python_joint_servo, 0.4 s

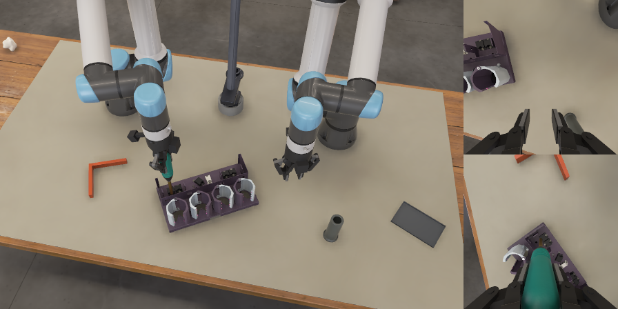R joints 22 1 110 111 89 -63, 447 -112 971, -1 2 -100, -100 9 1, 36. L joints 3 -16 127 111 90 23, 400 270 951, 0 0 -100, -34 94 0, 34. Camera 1122 219 2011, -58 -11 -81, -19 98 0
right.servo_j([0.389, 0.014, 1.916, 1.936, 1.555, -1.096])
right.gripper.move(0.036)
left.servo_j([0.045, -0.284, 2.219, 1.931, 1.568, 0.395])
left.gripper.move(0.034)

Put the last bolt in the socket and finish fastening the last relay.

right.servo_j([0.393, 0.020, 1.925, 1.952, 1.562, -1.092])
right.gripper.move(0.026)
left.servo_j([0.045, -0.284, 2.218, 1.930, 1.568, 0.394])
